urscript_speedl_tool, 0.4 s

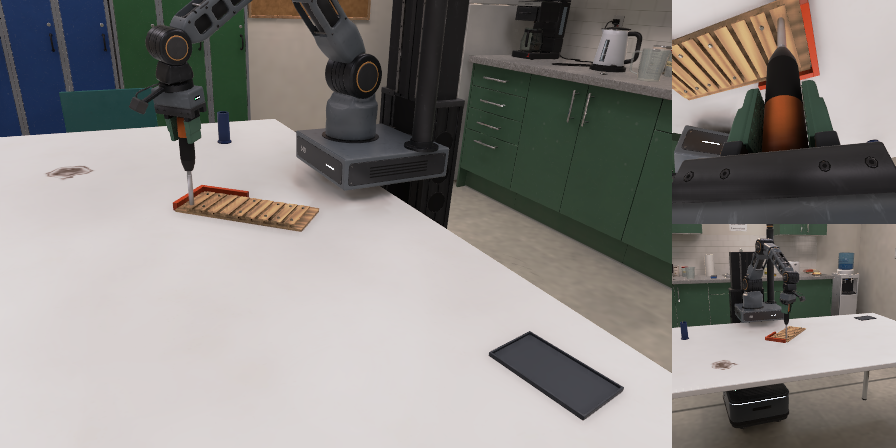R -319 286 1090, 6 99 13, -92 0 39, 33. Base. Camera 469, 1 41 91, 100 -3 0

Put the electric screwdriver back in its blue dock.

speedl(in_tool([0.000, 0.027, -0.010, 0.15, -0.01, -0.01]), a=5)
rq_move(255)
set_base([0.000, 0.000, 0.000])
